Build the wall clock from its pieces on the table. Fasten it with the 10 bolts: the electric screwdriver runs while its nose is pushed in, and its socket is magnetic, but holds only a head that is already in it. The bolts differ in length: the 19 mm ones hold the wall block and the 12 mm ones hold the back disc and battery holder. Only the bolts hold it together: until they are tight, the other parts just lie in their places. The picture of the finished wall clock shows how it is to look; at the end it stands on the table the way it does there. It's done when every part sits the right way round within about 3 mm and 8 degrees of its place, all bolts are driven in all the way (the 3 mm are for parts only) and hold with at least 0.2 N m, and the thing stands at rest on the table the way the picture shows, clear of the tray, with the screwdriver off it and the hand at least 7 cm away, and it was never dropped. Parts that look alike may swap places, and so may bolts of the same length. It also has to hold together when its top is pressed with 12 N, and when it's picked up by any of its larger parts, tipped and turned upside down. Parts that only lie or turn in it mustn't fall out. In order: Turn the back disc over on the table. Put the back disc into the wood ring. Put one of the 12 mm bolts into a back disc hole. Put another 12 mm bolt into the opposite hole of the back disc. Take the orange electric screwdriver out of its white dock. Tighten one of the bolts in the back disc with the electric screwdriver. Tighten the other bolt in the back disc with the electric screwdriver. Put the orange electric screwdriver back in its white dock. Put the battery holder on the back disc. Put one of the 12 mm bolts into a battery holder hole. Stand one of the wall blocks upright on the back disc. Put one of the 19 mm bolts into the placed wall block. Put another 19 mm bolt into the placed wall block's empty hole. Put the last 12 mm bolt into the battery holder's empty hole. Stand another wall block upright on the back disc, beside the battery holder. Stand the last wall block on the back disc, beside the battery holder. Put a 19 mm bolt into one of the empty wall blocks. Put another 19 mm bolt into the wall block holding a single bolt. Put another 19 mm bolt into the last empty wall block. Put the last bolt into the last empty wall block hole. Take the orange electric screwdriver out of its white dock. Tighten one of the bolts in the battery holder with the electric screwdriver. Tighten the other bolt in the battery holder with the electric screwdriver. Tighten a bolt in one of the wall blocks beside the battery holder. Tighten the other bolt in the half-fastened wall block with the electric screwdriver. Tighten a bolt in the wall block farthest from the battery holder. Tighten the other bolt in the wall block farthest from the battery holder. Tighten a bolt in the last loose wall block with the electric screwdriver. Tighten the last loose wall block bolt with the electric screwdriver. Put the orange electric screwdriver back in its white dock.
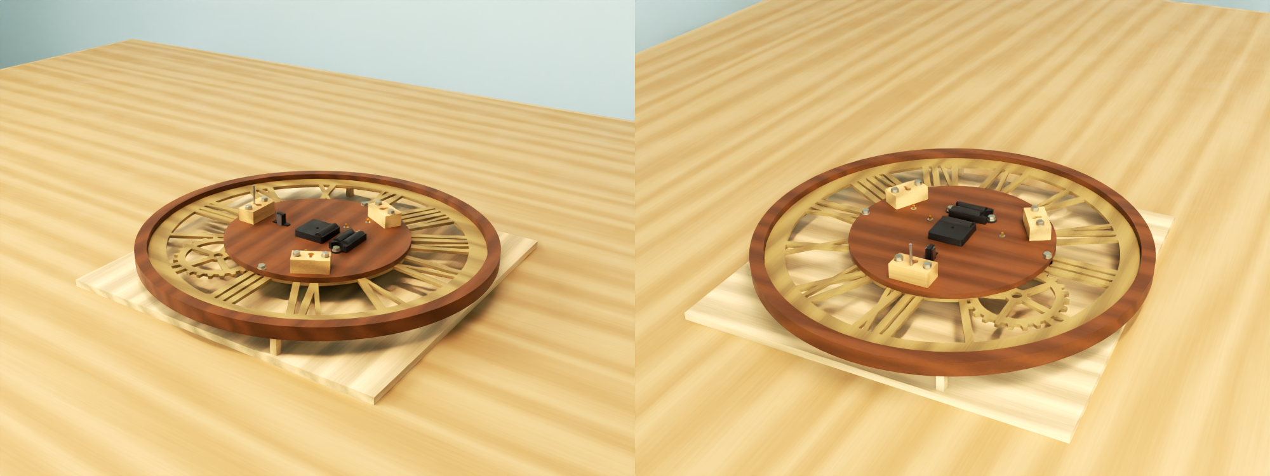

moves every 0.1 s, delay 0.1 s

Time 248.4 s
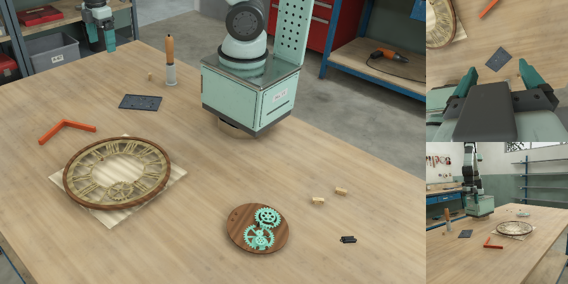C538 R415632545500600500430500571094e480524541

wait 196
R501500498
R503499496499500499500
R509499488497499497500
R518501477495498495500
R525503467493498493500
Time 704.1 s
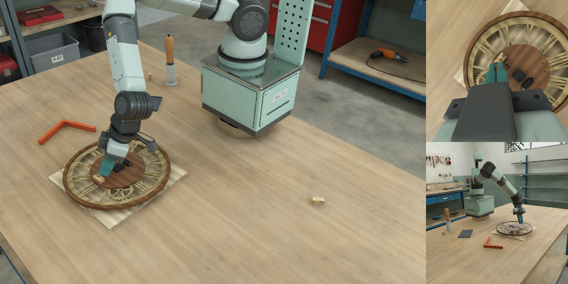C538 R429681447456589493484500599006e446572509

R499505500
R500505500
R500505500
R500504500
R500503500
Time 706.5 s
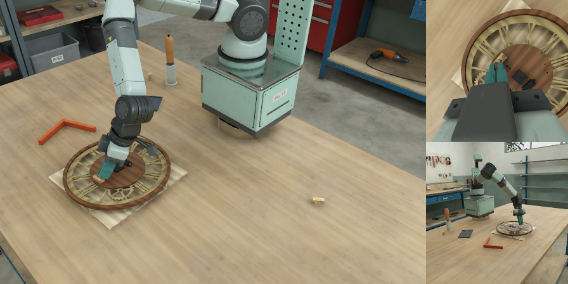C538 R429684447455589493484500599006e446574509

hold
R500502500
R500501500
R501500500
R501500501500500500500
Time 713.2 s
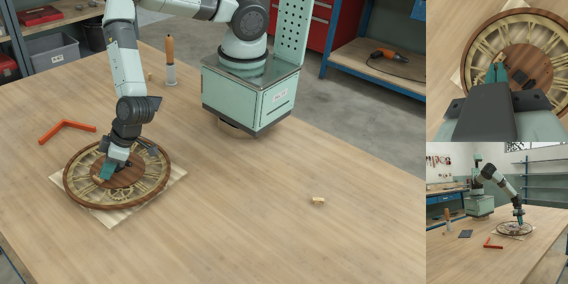C538 R429685447455589493484500599006e446575508

hold
hold
hold
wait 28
R500501500
Re498504502
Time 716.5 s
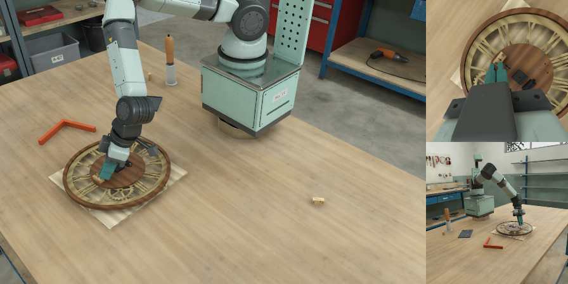C538 R429685447455589493484500599006e446575508

R500503499
R500505499
R500505499
R500503500500500500514
R500501500500500500504
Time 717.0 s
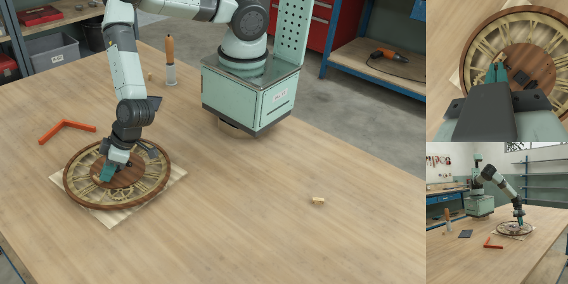C538 R429686447455589493484500599006e445577508

hold
hold
hold
hold
hold
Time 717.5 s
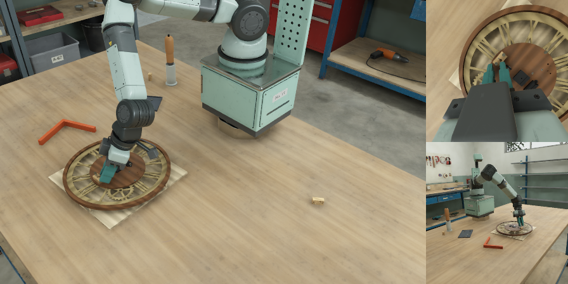C538 R429687447455589493484500599010e445577508

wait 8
R500499501
R500498501
R501493502500501499500
R503489505500502498500
R507486514501503496500
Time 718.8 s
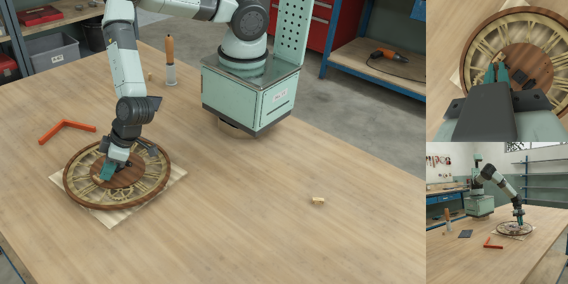C538 R430685448455589493485500599010e445575509

R511484525501505493508
R516486534501507489500
R519489541501509487500e500483536
R521492543500510485500
R520495544500511485500
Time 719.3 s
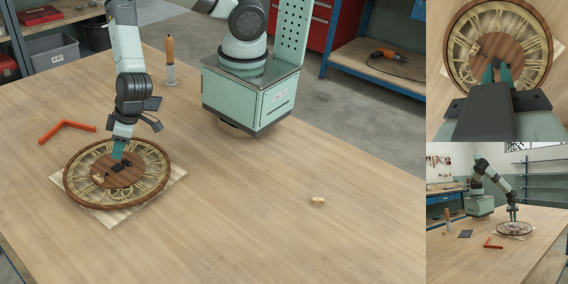C538 R437677465471596500497500600018e446566521

R519497542499511485500
R517498542499511485500e503497546
R515498543498510485500
R513499541497510485500
R512499542497511485500e509505552
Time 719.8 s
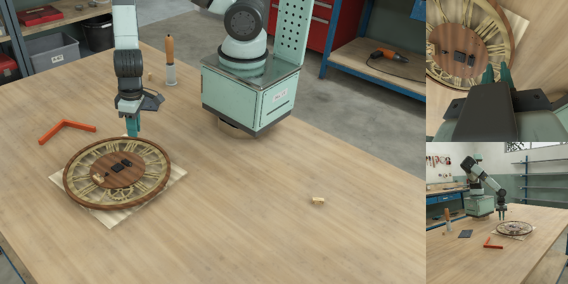C538 R446676488499600500517500599018e447561545

R510499541497510485500
R509500542496510485500
R508500540495511486500e517515553
R506501539495511487500
R503501538494510487500
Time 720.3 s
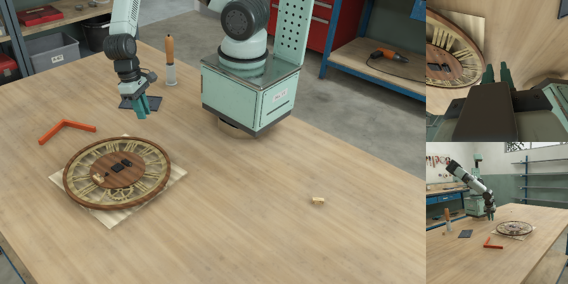C538 R450675510525596490537500593018e453566574

R502501537493510487500
R500501538493510487500e524525543
R499502538493510487500
R498503537493510487500
R496503535492510488500e521526527
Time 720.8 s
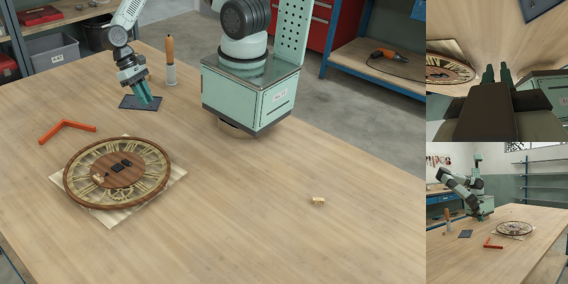C538 R450676531544585472554500584018e465578598

R493503534491511489500
R491504535491511489500
R491505534491510489500e513529514
R489507534490510489500
R486509533490510490500
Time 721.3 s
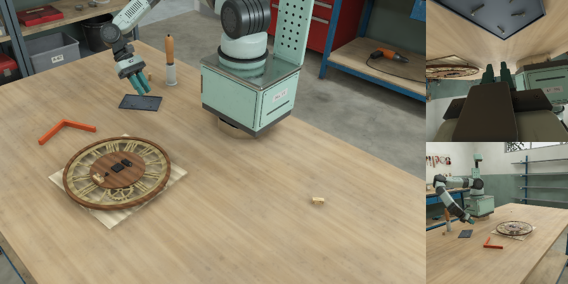C538 R445678550553568449570500572018e475592610

R484512532490510491500e501535502
R484515530490509491500
R487518525491508493500
R490519519493506495500
R494514511496504497500
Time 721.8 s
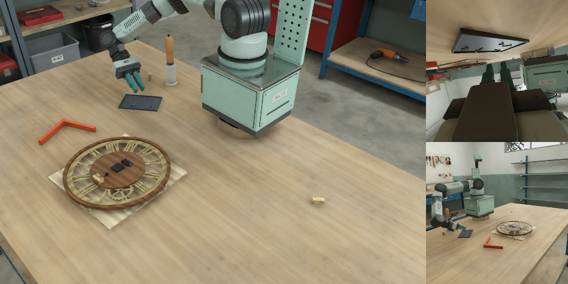C538 R437685565551548429581500559018e475611611

R497507504
R498503501
R499501500
hold
hold
hold
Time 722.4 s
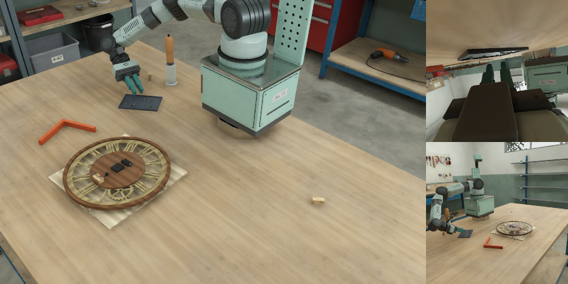C538 R435688567551546427582500557018e474617609

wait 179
R500499500500502500500
R501497500500505500500
R501496500500508500500e516499511
R502496499500512500500
R503496499499515500500
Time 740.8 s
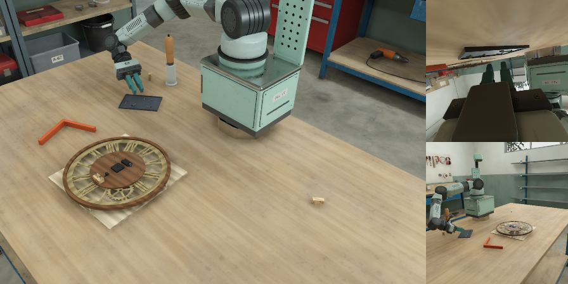C538 R435687567545546424586500551018e477616612

R503497500499516500500
R504499501500516500500
R504500501500517500500
R503501501500517500500
R502503501500515500500e529502510
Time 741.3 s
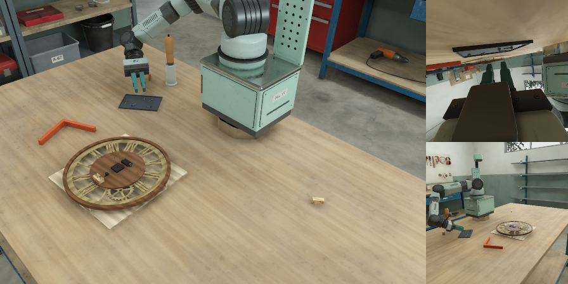C538 R437686567521545413597500523018e492613620

R502505501500513500500
R501504501500509500500
R501503501500506500500
R501502500
hold
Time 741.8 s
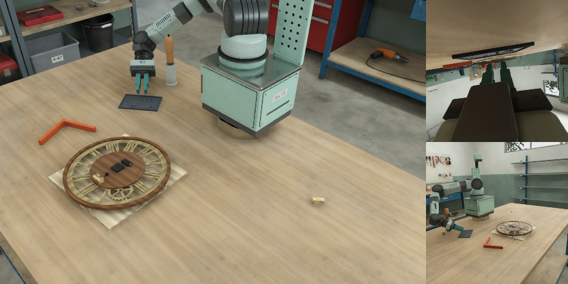C538 R438688568503545411600500503018e503614624

hold
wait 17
R500500500500500500503
R500502500
R501504499
R502507499500500500496
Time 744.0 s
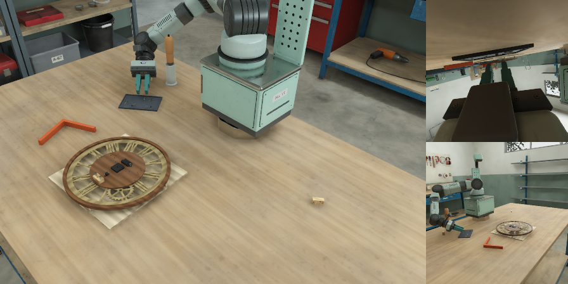C538 R438689568502545411600500502021e503614624

R503510500
R502511500
R501509500
R501506500
R500503500
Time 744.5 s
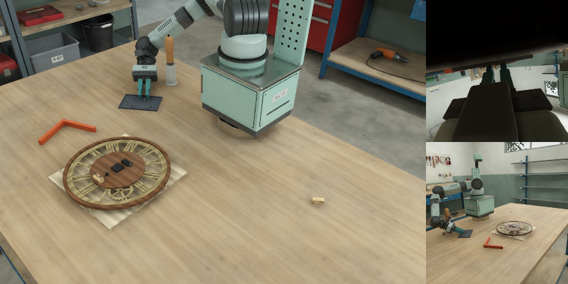C538 R439694568502545411600500502017e503617624

R500502500
hold
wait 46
R500502500501500500483
hold
hold
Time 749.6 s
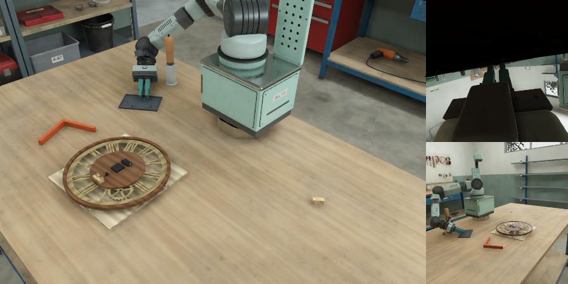C538 R439694568502545411600500502007e503618624

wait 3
R500500500
R501495499501499500500
R503491498501497500500
R506488495502493500500
R509488491504490500500e493485500
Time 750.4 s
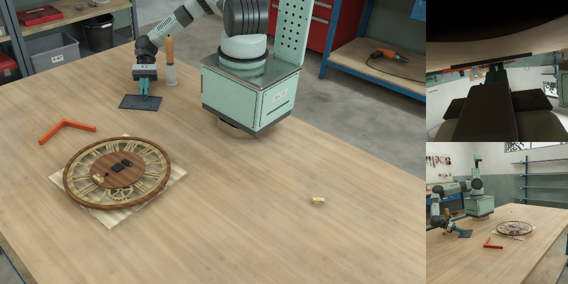C538 R440692567504546411600500504006e502615624

R511490489506486501500
R512492487506484501500
R511494486506483501500
R511495486506483502500
R511496487506483502500e482485493
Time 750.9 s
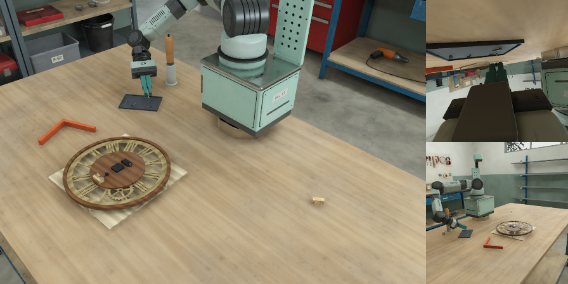C538 R446687561525555420595500530006e495606622

R510496487506483502500
R509496487506483503500
R509496486506483504500
R508497486506484504500e482486490
R508498486506484504500
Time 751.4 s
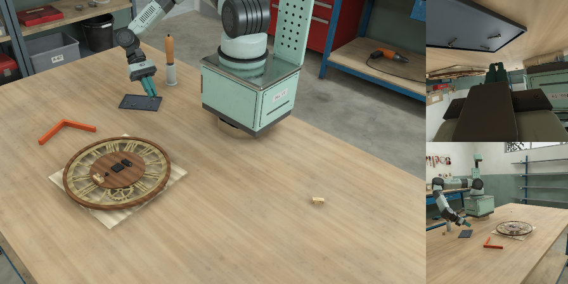C538 R451685554544565438581500558006e484597617

R508498487505483504500
R507498487505483505500
R506498488504484505500e484489488
R506497487504483505500
R504497487504483505500
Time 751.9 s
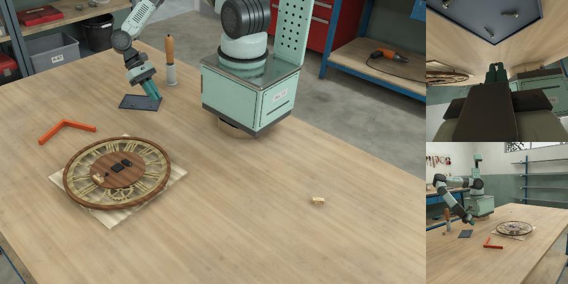C538 R455684547553574459561500579006e474590610

R503498487503483506500e483490485
R503498486503483506500
R503498486502484506500
R501498486502484507500
R499498486502484507500e485493483
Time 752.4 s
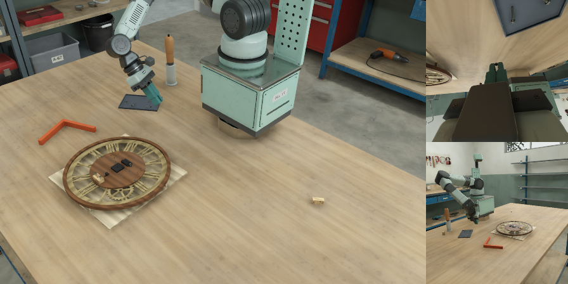C538 R458682539554582483530500595006e465584601

R499498485501483506500
R499498486501483506500
R499498485501483507500
R500498485500484507500
R499498485499484507500e490495484
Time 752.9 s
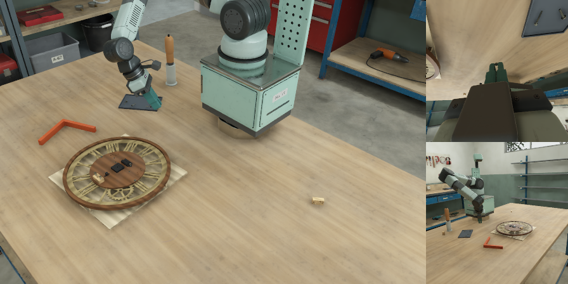C538 R458682531546589501499500600006e457579590

R497498485499484507500
R496499484499483507500
R496499484498483506500e490497483
R496499484498484506500
R496499485498484506500
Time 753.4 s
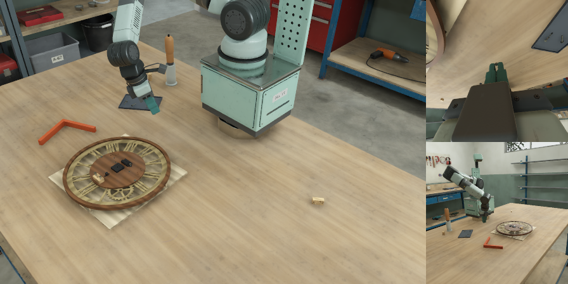C538 R457681523532594511468500595006e452576580

R495499484497483506500e493498486
R495499483496483506500
R495499482496484506500
R495499482496484506500e494500488
R494500482496484505500
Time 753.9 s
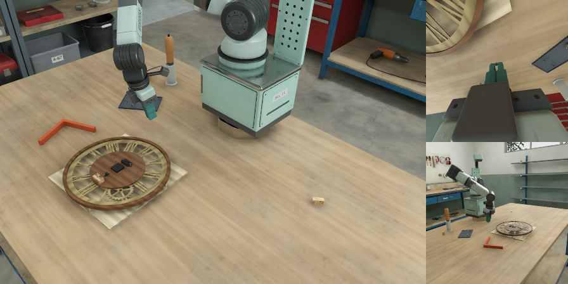C538 R455680514517598513440500580006e448575572

R493500482496484505500
R493499482495483505500
R492498481495483505500e497503494
R492499482494483504500
R491499482494483503500
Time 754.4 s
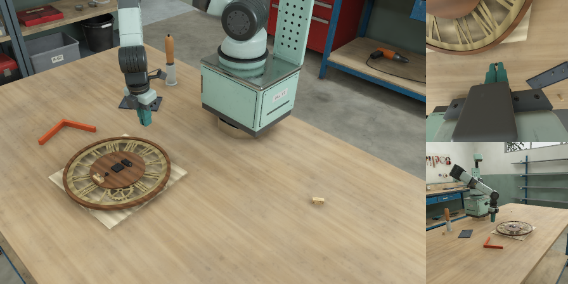C538 R451680504505600508418500557006e446575567

R491499482494484503500
R491500481494484503500
R491500480494483503500
R492500480493483502500e497508499
R492500480493483502500
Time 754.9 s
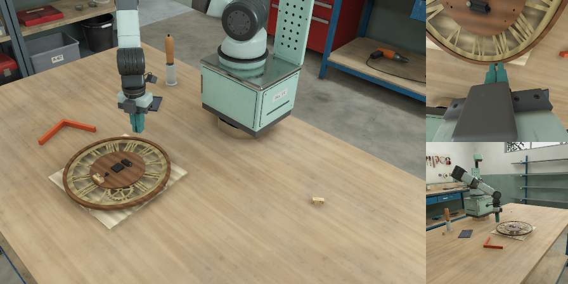C538 R447680493499600497404500528006e445577564

R490500480493484502500
R491500480493484501500e497511499
R491500481493483500500
R491501481493483500500
R491502481494484500500
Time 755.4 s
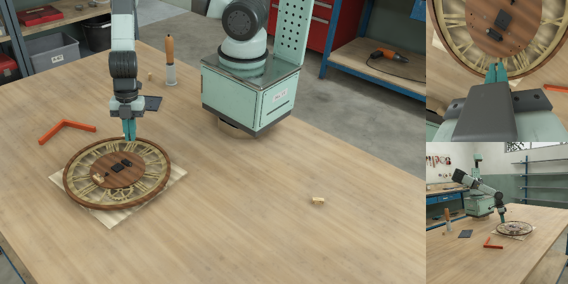C538 R442680482501599483400500497006e443582564

R490504482494484499500e496518497
R491507484494486499500
R493511488495489499500
R496512492497493500500
R498509496
